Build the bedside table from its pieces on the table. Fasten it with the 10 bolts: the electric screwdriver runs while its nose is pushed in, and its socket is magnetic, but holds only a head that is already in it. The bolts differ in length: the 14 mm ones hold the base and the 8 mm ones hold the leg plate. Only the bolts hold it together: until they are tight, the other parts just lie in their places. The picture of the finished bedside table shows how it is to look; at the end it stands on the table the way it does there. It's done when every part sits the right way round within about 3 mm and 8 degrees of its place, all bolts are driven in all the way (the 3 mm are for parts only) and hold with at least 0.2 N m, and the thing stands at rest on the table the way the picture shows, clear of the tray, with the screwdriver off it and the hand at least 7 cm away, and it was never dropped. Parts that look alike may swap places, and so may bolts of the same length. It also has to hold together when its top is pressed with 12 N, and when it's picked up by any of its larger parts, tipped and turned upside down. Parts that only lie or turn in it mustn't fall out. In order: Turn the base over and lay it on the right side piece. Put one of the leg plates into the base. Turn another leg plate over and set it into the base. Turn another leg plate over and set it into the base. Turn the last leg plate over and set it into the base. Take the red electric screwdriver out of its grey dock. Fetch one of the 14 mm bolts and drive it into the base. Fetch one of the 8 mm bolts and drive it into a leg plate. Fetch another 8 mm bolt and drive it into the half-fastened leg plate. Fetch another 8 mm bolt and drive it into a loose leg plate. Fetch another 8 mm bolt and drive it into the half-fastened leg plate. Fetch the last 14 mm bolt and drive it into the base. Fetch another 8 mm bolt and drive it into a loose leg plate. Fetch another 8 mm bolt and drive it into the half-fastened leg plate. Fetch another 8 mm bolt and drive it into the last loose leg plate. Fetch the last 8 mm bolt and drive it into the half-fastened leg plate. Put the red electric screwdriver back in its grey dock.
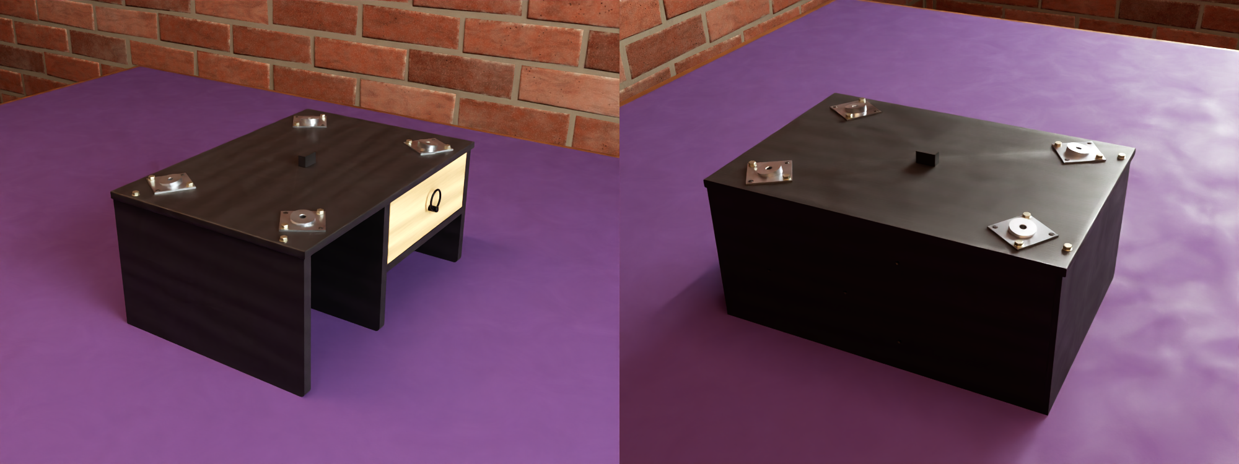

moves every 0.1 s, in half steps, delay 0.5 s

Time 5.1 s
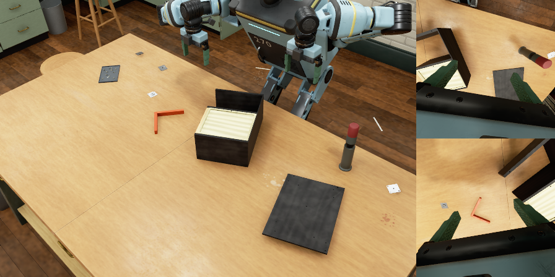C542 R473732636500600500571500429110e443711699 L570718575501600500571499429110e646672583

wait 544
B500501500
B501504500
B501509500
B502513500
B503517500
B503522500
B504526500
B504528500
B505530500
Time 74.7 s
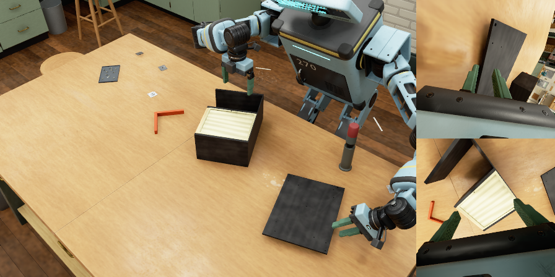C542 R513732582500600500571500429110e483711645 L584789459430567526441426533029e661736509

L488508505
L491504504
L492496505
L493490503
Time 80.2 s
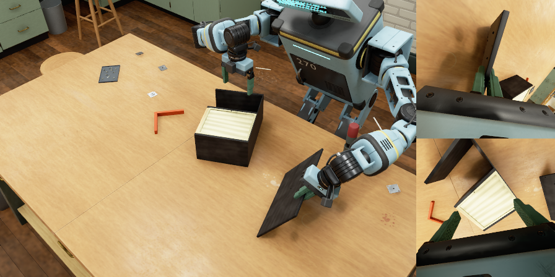C542 R513732582500600500571500429110e483710645 L554762471449583522425444535007e643719506

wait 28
R500500500500500500460
R499498502498506499460 L504498498
R498494503496514495460e493482519 L504492498
R496488507493526489460e487464541 L503478502499502495500
R496482511489540484460e486454559 L499462509496508500500
R495478513485550477462e485468565 L495450516494518506500e503480499
R492476514486556473500 L497454524492526509500
R491478515490558471500 L499462530489530510500
R494468515491556469500 L492444530486532512500
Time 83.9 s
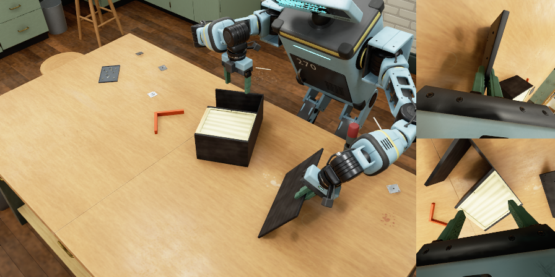C542 R513732582502600497565497424074e482707649 L554762471450584521423446535007e643718505

R493476517494554466500 L493456535487532511500
R491476515495554465500 L492456537486532512500
R491474515496554463500 L495458536487532511500
R493474517500552461500 L497460536487532511500
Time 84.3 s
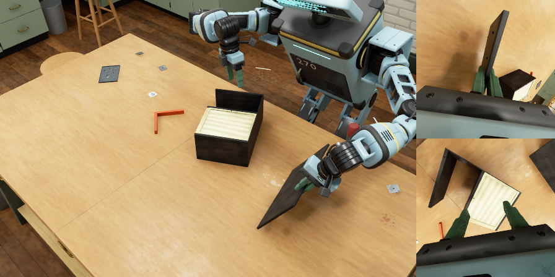C542 R511727585516597484529480406056e478703663 L554753475451584523432446550007e644715505

R493474517501550459500 L495460536486532512500
R495474516502548457500 L494460538486532512500
R498480511505540461500 L494462541487532511500
R502492504505532468500 L494462541487532511500
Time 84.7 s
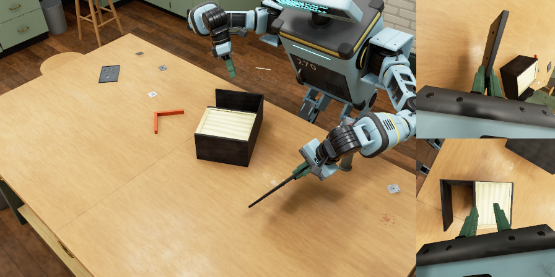C542 R509721589531590469482474405032e477706674 L552743482450583525452449571007e645712505

R508506495503522479500 L494464541487532513500
R512518491502510489500 L494466541487532513500
R512520491 L494468541486532512500
R510514492 L492466544486532512500
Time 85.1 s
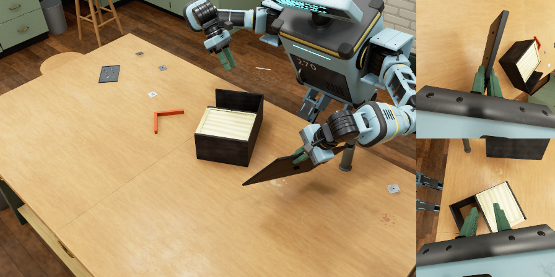C542 R508715592544579456442488420032e477709684 L551734490449581528476456586007e646710505

R505508496 L494468545485530514500
L495470544485530514500
L496470542486532512500e497488501
L494470545486532512500
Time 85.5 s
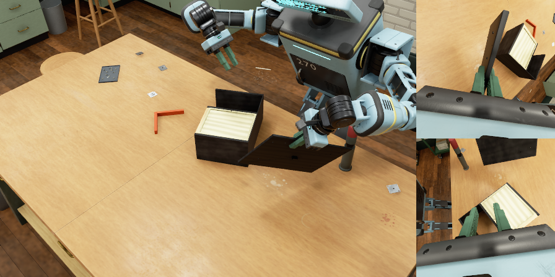C542 R510717591548573452430498428032e477711686 L550727499449580531503465594007e646709506

L493470547485530514500
L493470547484530516500
L495474548485532514500
L495474548485532514500
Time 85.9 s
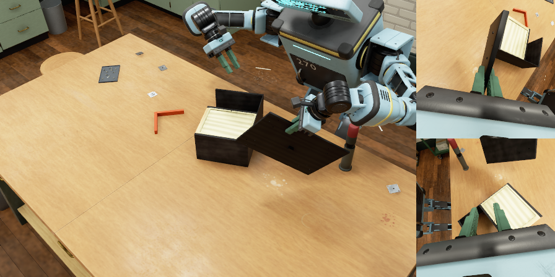C542 R511718590548573452431498428032e476712685 L548720509448579534528479593007e645707506

R500500500 L493476547486530515500
L492480549485530517500
L494482550484530516500
L494478550484530516500
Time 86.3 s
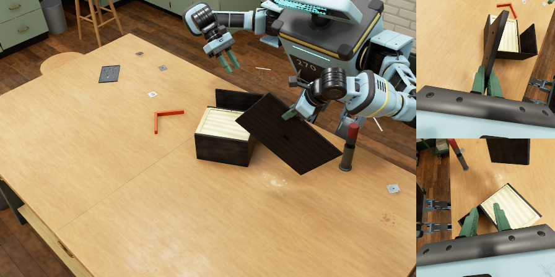C542 R511718590548573452431498428032e476712685 L547714519448577536552495585007e643706506

L493480551484530516500
L492484553484530516500
L493488551485528517500
L494488550484528519500
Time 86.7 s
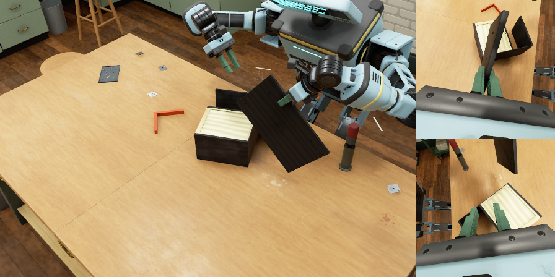C542 R511718590548573452431498428032e476712685 L545709530448576539570511570007e640705506

L494492550484530519500e485494502
L492494553483530518500
L492498553484528516500
L493500551484528519500
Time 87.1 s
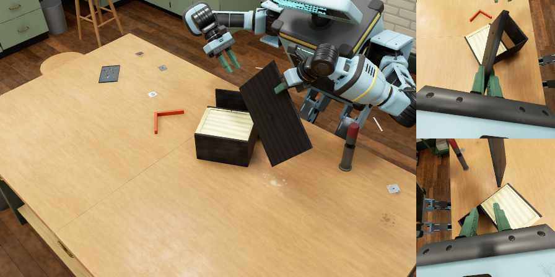C542 R511718590548573452431498428032e476712685 L543706541448575542582529550007e636705507

L492502553483530520500
L493506554484530519500
L492508553484528519500
L493512551483528520500
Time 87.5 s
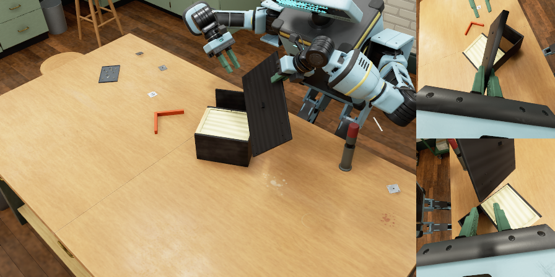C542 R511718590548573452431498428032e477712685 L541704553448573544585545526007e632704508

L494514550483528520500
L494518545483528520500
L494522545483528520500
L496524546483526520500
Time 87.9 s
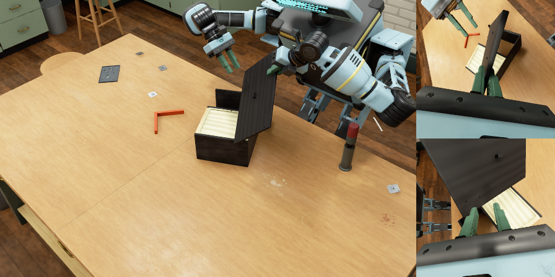C542 R511718590548573452431498428032e477712685 L540705565448571547581558501007e626706509

L495524544484526519500
L496524537487524518500
L498518527489518514500
L497510517494512510500
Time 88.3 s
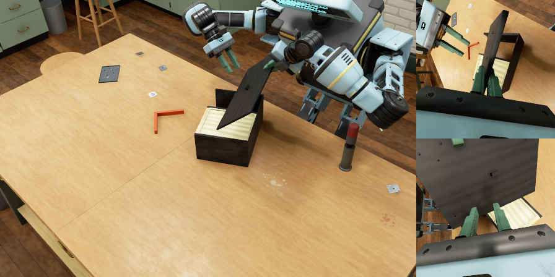C542 R511718590548573452431498428032e477712685 L538709576448570549569568476007e621709510

L498504508497506505500
L501500503498502503500
hold
hold
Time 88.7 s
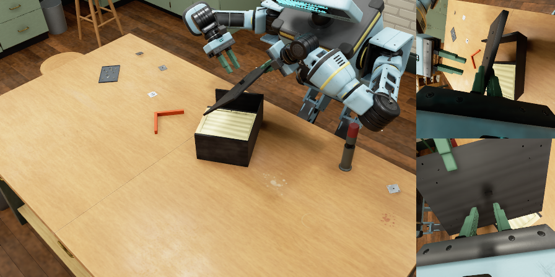C542 R511718590548573452431498428032e477712685 L537715585449569552553573456007e617713511

L500498500501500503500
hold
hold
hold
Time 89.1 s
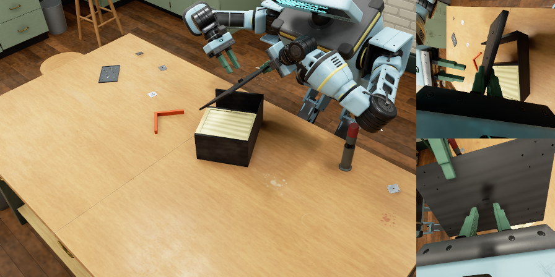C542 R511718590548573452431498428032e477712685 L537716586449568552549573452007e616713512

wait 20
R501502498
R502506497
R506510494
R512516488
R514520485
R515522483
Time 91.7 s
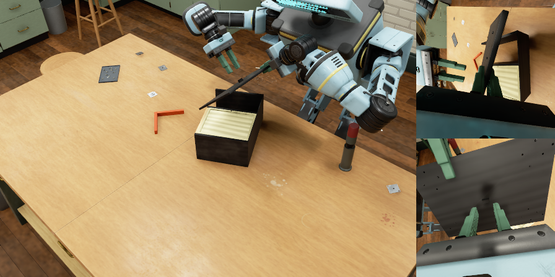C542 R511718590548573452431498428032e477712685 L537716586448568552549573452007e616713512

R514518485
R513516489
R511514493
R509510493
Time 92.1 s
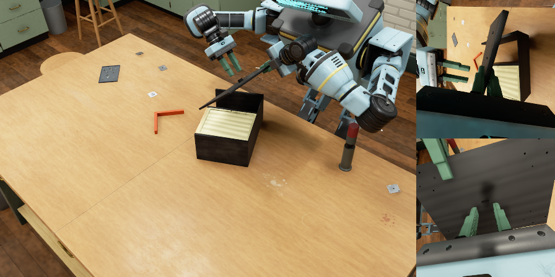C542 R513722588548573452431498428032e476713684 L537716586448568552549573452007e616713512

R506508494
hold
R501502498
hold
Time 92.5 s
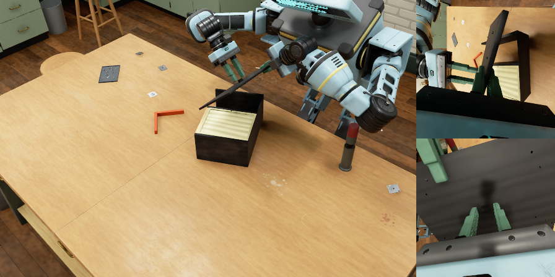C542 R516725585548573452431498428032e476714682 L537716586448568552549573452007e616713512

R500500500501500498468
hold
hold
hold
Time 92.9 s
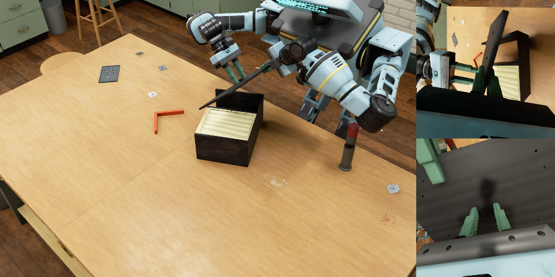C542 R517727584548573452431498428032e476715681 L537716586448568552549573452007e616713512

hold
hold
hold
hold
hold
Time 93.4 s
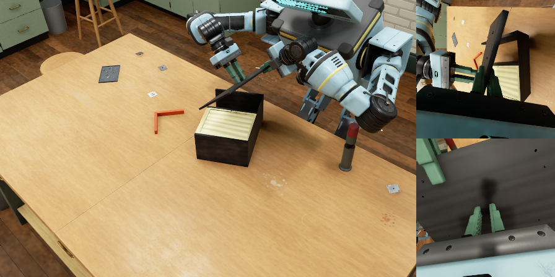C542 R517727584549573452431499428018e476715681 L537716586448568552549573452007e616713512

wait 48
L500500500500500500519
Le504494498
Re501496503
hold
L501498498
L505500496
L509490493
L514480488
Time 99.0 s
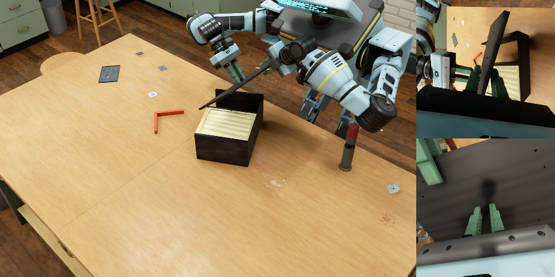C542 R517727584549573453431499428018e476715681 L537716586449568552549573452026e617712512

L520474482
L523470477
L524470475
R500498500501502498500 L525470473498500499500
